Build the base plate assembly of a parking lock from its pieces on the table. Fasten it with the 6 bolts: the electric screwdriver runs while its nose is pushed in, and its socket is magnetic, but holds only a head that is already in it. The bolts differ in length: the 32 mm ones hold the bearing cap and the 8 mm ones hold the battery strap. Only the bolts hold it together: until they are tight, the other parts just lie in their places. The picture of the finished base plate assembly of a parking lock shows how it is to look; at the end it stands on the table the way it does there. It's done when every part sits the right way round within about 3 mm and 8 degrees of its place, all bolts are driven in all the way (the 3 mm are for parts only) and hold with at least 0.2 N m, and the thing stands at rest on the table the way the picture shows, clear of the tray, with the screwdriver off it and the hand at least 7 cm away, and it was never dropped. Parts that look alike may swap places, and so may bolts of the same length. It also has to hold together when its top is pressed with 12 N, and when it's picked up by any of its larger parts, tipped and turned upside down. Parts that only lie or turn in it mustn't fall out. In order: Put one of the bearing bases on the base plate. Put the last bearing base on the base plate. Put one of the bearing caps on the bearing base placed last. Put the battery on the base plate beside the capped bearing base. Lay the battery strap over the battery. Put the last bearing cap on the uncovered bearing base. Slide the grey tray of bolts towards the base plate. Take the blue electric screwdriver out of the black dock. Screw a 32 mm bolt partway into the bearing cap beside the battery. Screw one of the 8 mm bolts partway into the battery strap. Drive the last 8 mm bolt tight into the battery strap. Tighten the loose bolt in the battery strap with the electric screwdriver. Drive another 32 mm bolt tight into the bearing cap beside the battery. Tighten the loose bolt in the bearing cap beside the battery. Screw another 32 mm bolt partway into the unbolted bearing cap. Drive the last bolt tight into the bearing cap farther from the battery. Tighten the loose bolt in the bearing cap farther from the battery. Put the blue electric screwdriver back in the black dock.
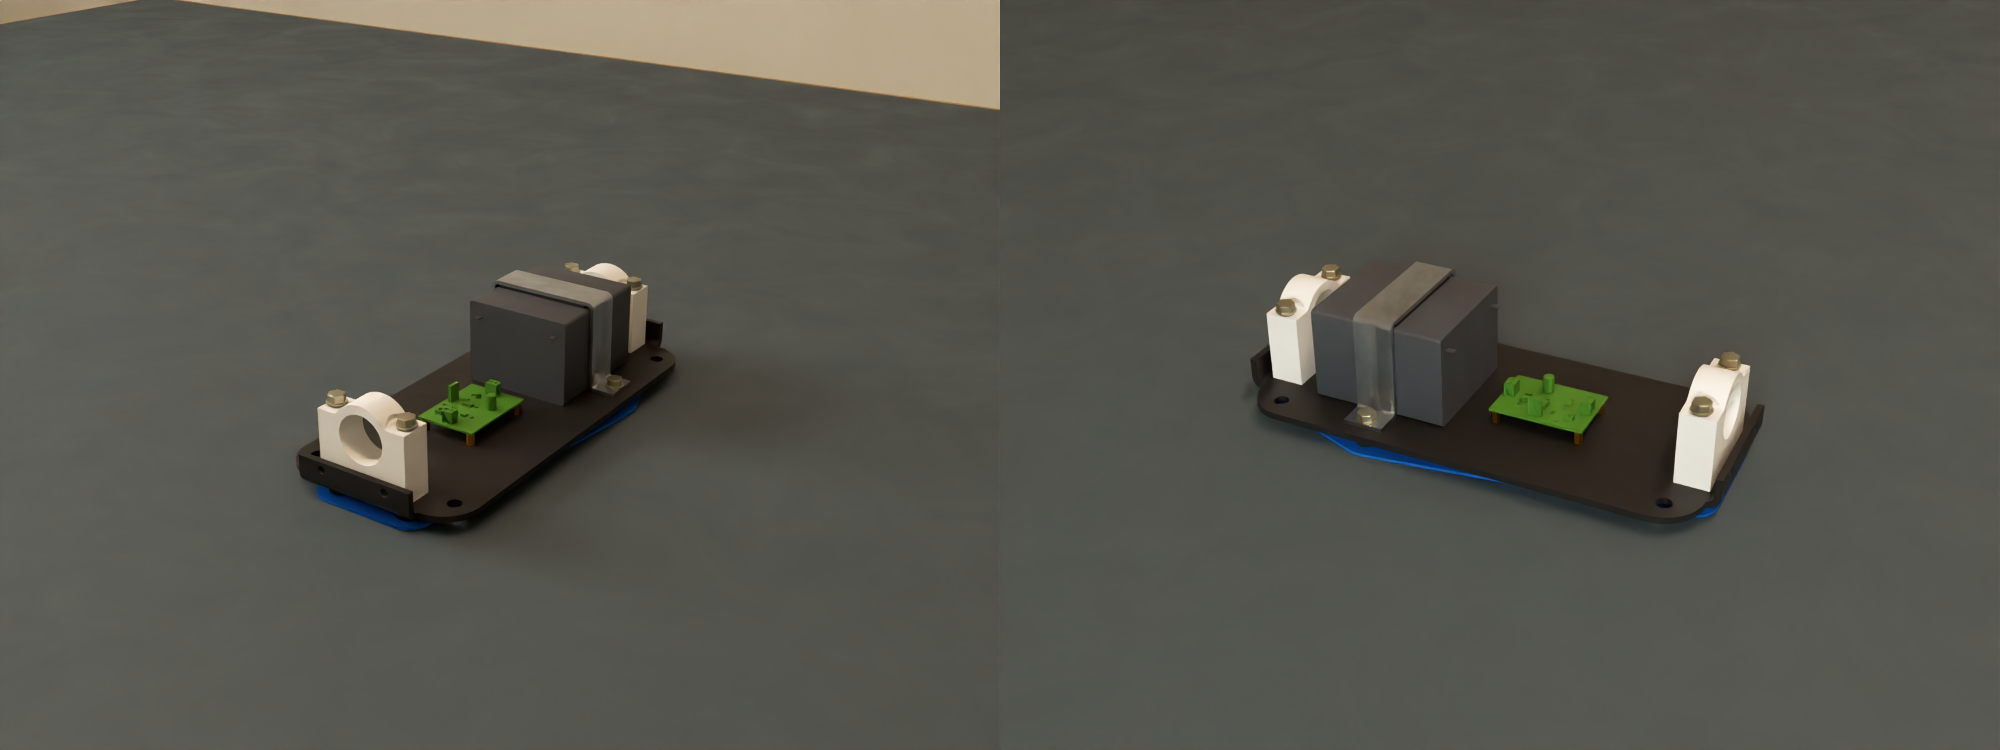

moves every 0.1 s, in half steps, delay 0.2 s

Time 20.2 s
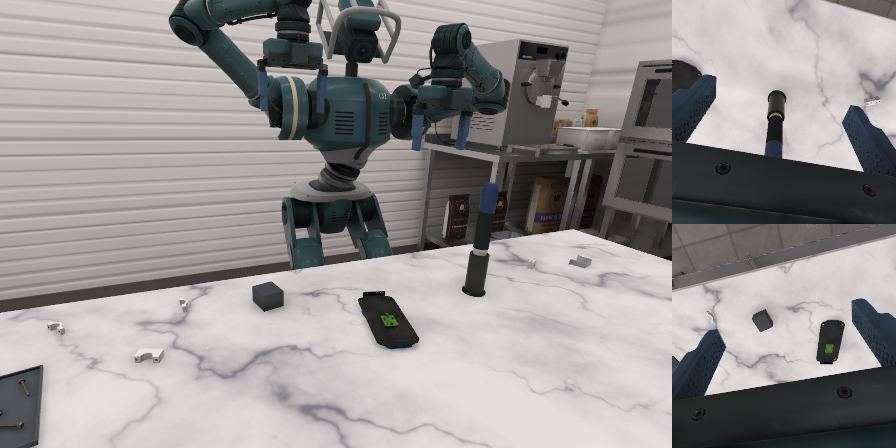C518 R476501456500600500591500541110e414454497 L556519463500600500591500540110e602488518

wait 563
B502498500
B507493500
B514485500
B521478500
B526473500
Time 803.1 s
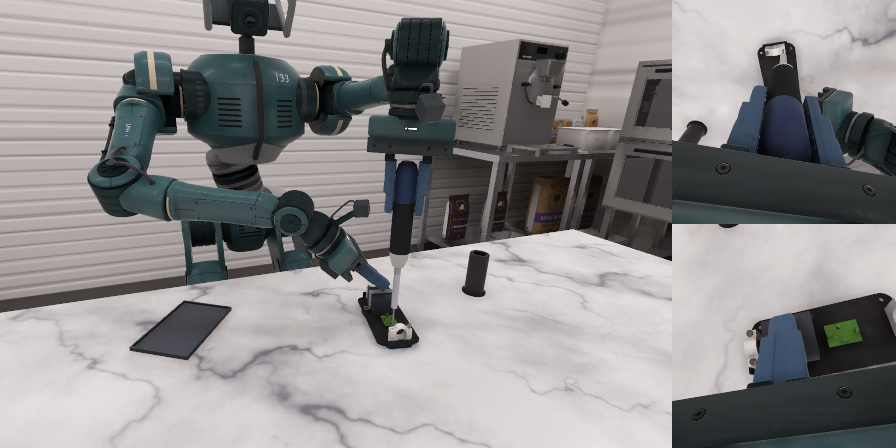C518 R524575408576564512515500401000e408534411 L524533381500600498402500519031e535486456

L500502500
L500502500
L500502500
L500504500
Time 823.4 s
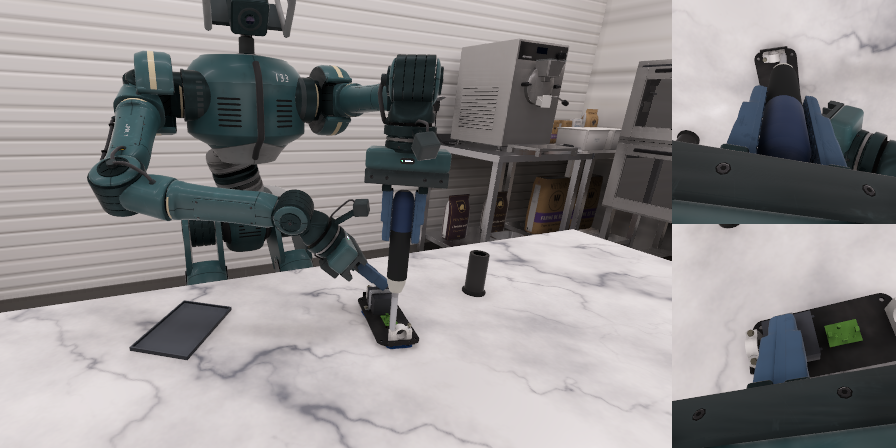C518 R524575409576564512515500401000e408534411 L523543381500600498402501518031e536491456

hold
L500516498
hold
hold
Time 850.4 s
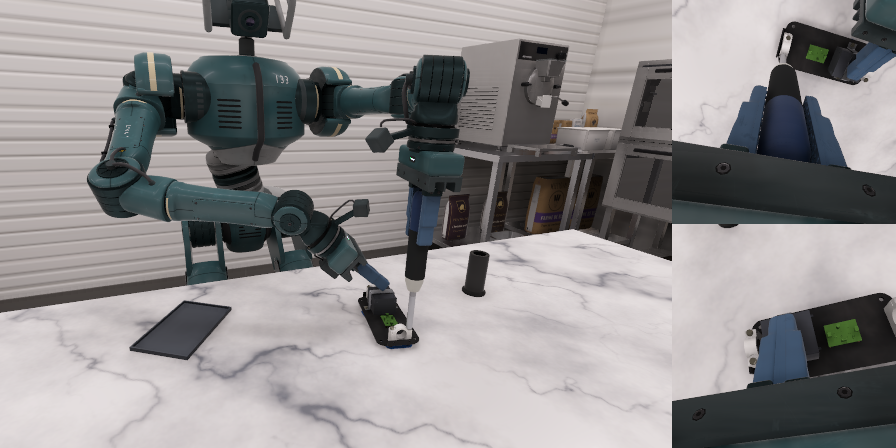C518 R524575408576564512515500401000e408534411 L531543382498600500478500598031e537493457

hold
hold
hold
hold
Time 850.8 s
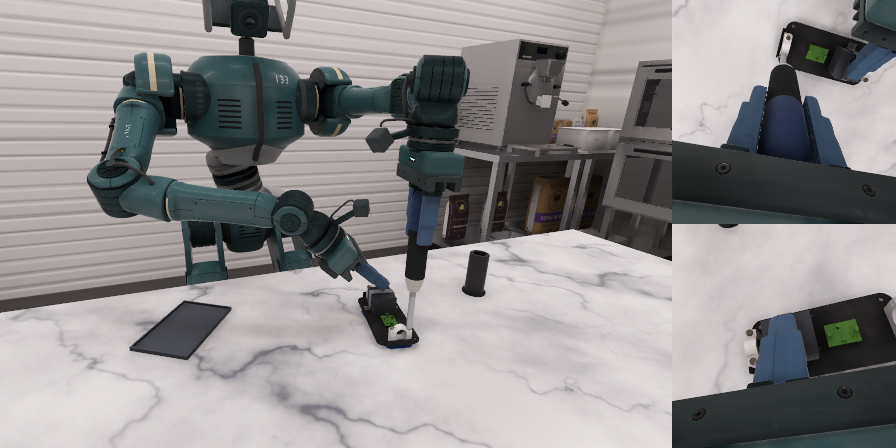C518 R524575408576564512515500401000e408534411 L531543382498600500478500598031e537493457

hold
hold
hold
hold
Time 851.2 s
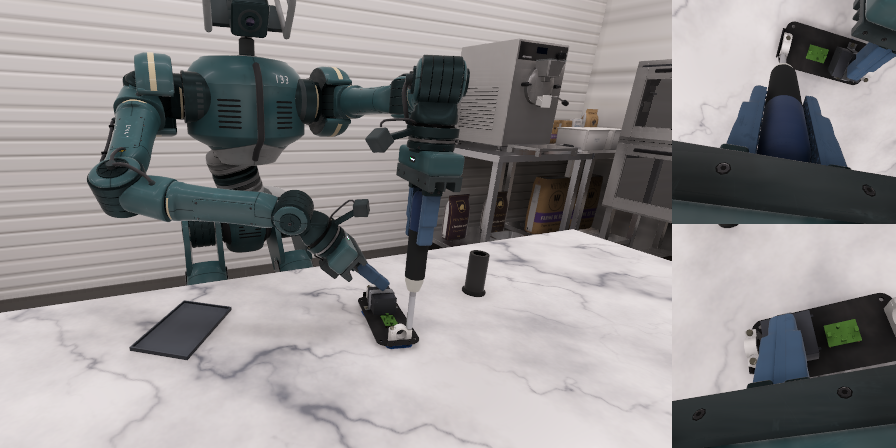C518 R524575408576564512515500401000e408534411 L531543382498600500478500598031e537493457

hold
hold
hold
hold
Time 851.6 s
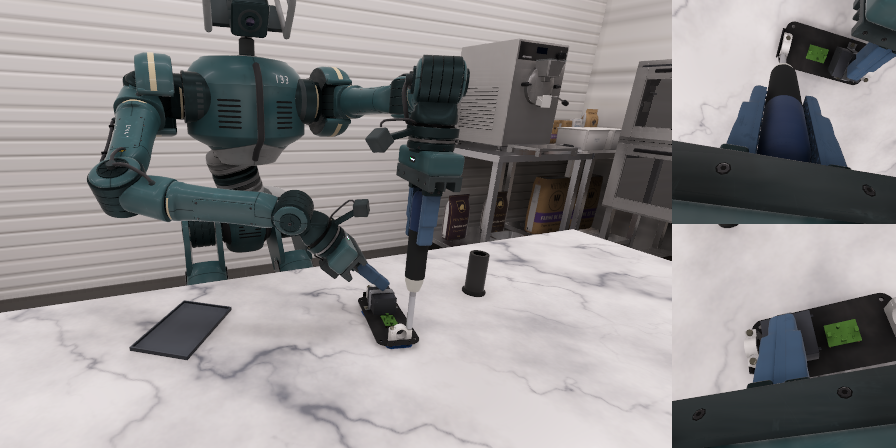C518 R524575408576564512515500401000e408534411 L531543382498600500478500598031e537493457

hold
hold
hold
hold
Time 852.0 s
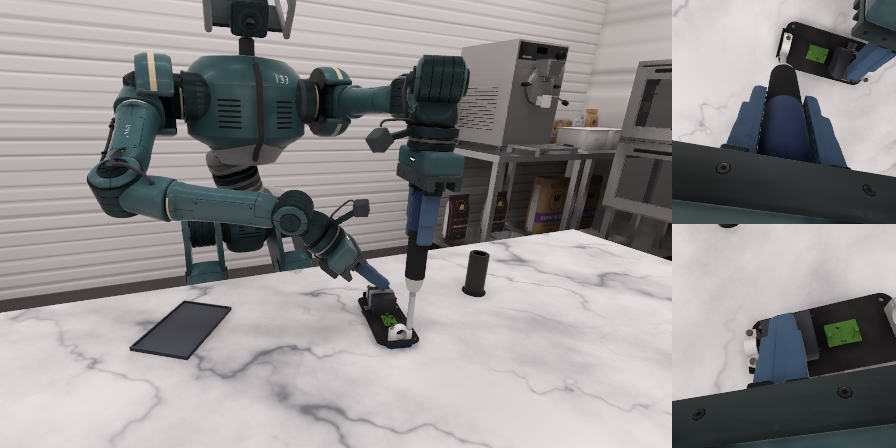C518 R524575408576564512515500401000e408534411 L531543382498600500478500598031e537493457

hold
hold
hold
hold
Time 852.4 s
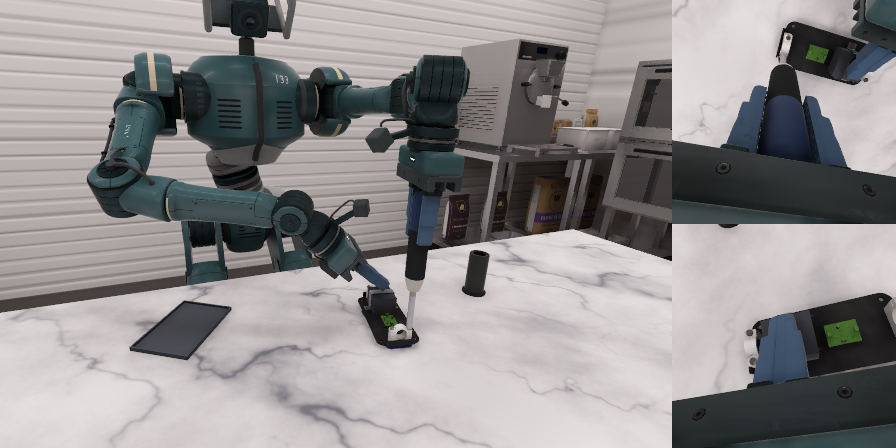C518 R524575408576564512515500401000e408534411 L531543382498600500478500598031e537493457

hold
hold
hold
hold
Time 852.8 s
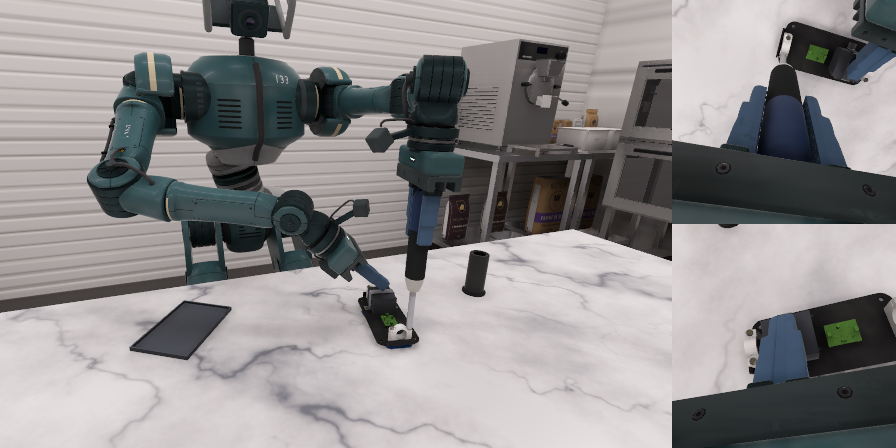C518 R524575408576564512515500401000e408534411 L531543382498600500478500598031e537493457

hold
hold
hold
hold
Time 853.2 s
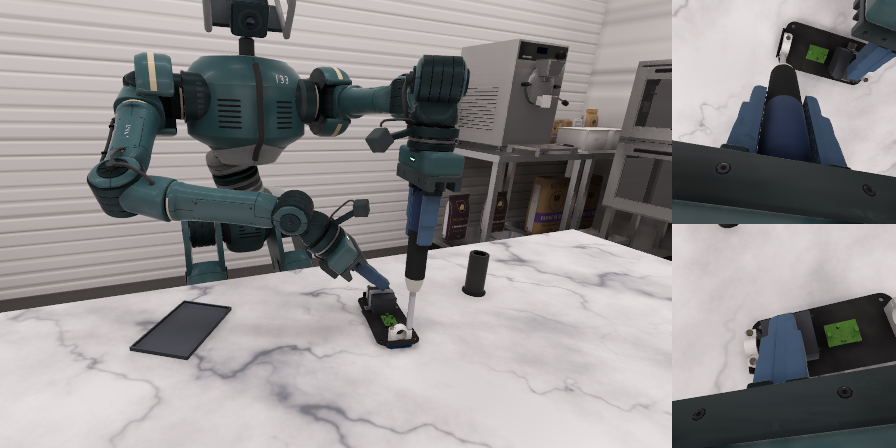C518 R524575408576564512515500401000e408534411 L531543382498600500478500598031e537493457

hold
hold
hold
hold
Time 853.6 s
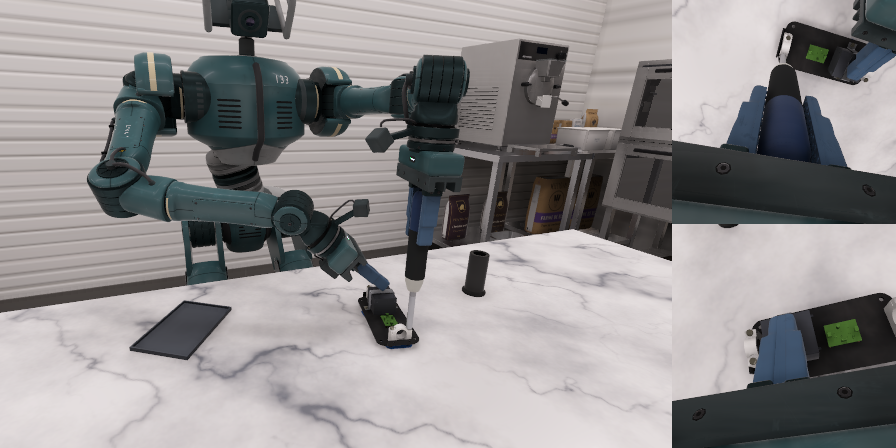C518 R524575408576564512515500401000e408534411 L531543382498600500478500598031e537493457

hold
hold
hold
hold
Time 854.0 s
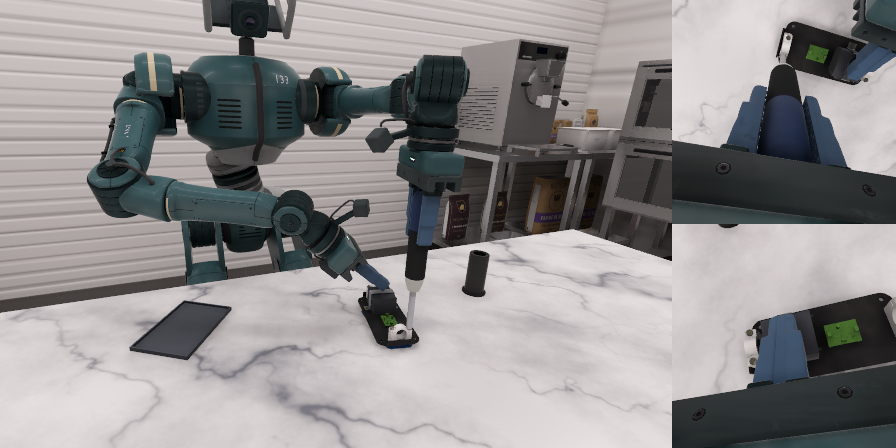C518 R524575408576564512515500401000e408534411 L531543382498600500478500598031e537493457

hold
hold
hold
hold
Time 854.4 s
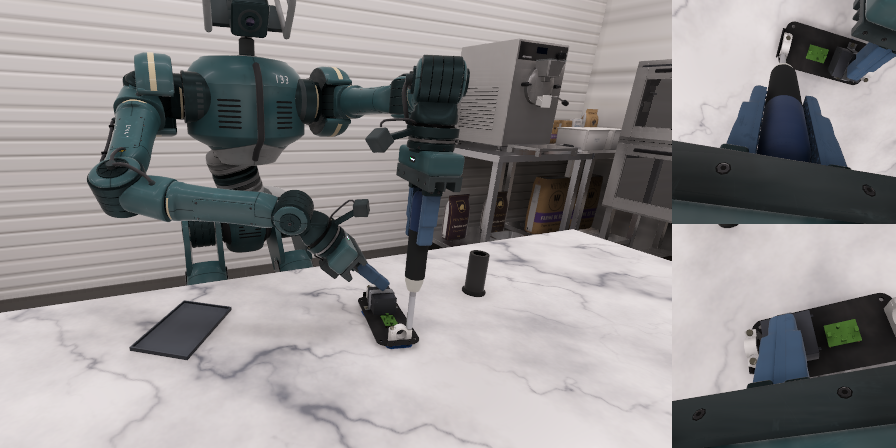C518 R524575408576564512515500401000e408534411 L531543382498600500478500598031e537493457

hold
hold
hold
hold
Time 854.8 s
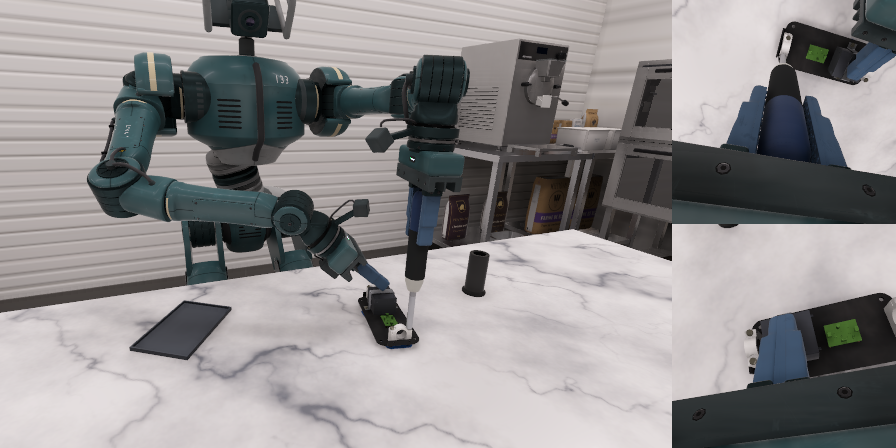C518 R524575408576564512515500401000e408534411 L531543382498600500478500598031e537493457

hold
hold
hold
hold
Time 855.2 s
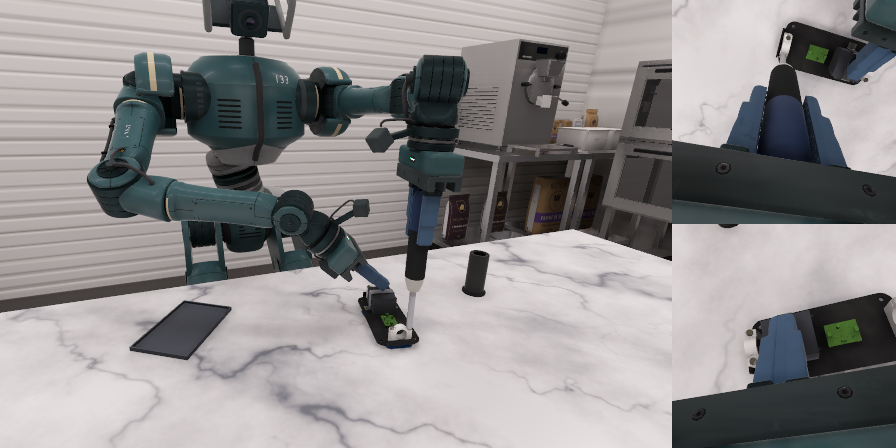C518 R524575408576564512515500401000e408534411 L531543382498600500478500598031e537493457

hold
hold
hold
hold
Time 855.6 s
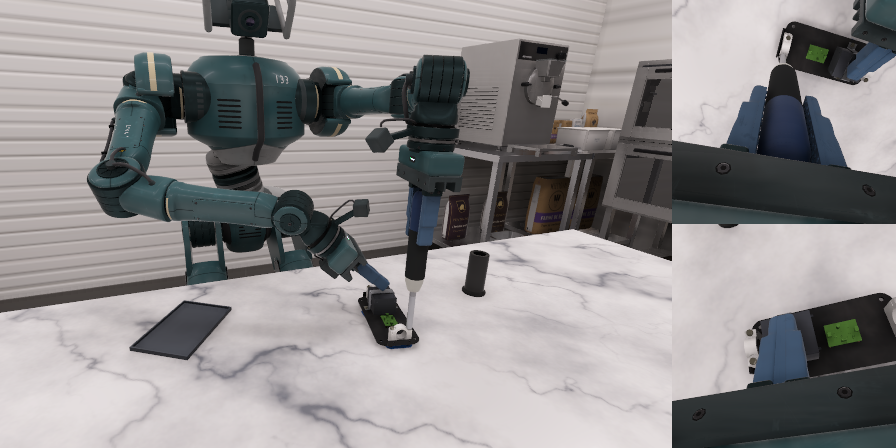C518 R524575408576564512515500401000e408534411 L531543382498600500478500598031e537493457

hold
hold
hold
hold
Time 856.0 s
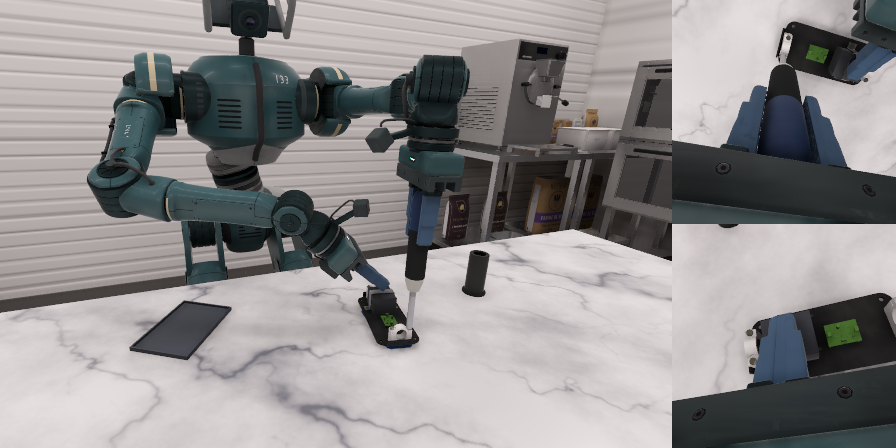C518 R524575408576564512515500401000e408534411 L531543382498600500478500598031e537493457

hold
hold
hold
hold
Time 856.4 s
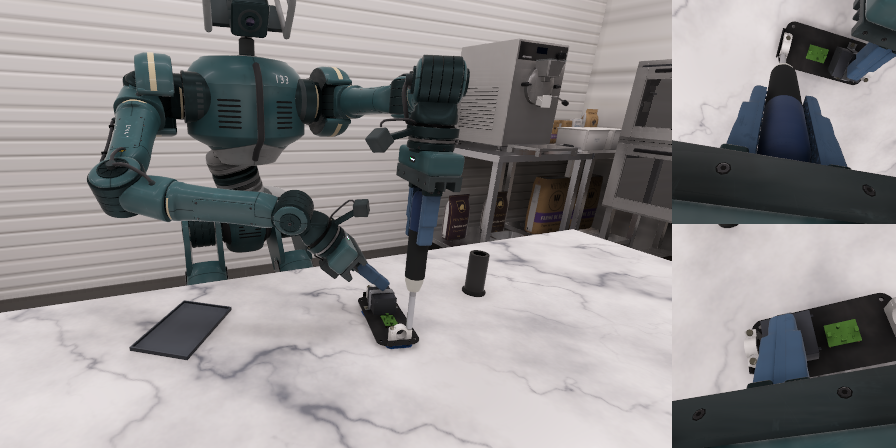C518 R524575408576564512515500401000e408534411 L531543382498600500478500598031e537493457

hold
hold
hold
hold
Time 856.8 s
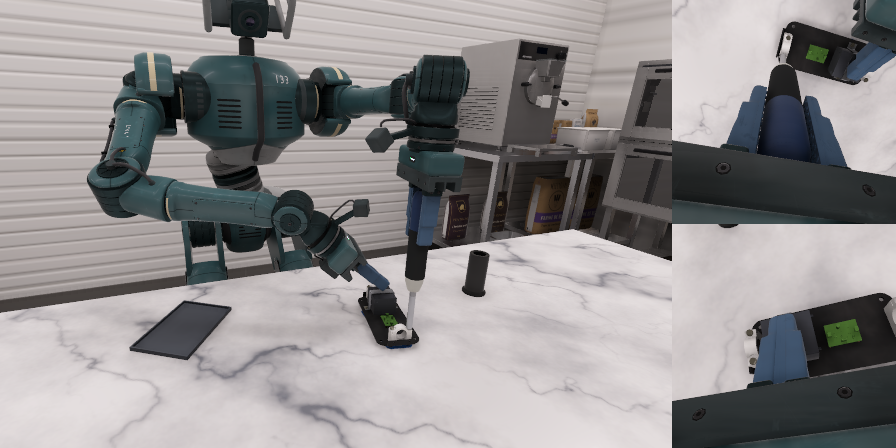C518 R524575408576564512515500401000e408534411 L531543382498600500478500598031e537493457

hold
hold
hold
hold
